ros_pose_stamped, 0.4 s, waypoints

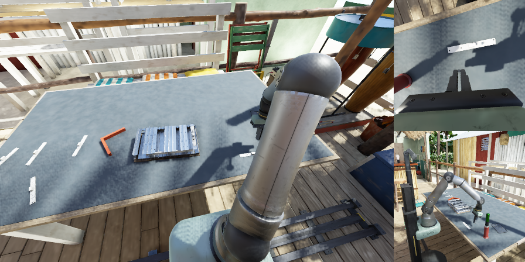R 414 -276 53, -22 4 -97, 17 98 0, 6. Base. Camera 10 134 630, 66 -14 -74, -20 -98 0
pose: {position: {x: 0.4138, y: -0.2758, z: 0.0527}, orientation: {x: -0.087, y: -0.990, z: -0.011, w: 0.112}}
gripper: {position: 0.0063}
base: {forward: 0.0000, left: 0.0000, turn_left: 0.000}

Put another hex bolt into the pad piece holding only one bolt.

pose: {position: {x: 0.3666, y: -0.2566, z: 0.0405}, orientation: {x: -0.041, y: -0.973, z: -0.012, w: 0.227}}
gripper: {position: 0.0060}
base: {forward: 0.0000, left: 0.0003, turn_left: 0.000}
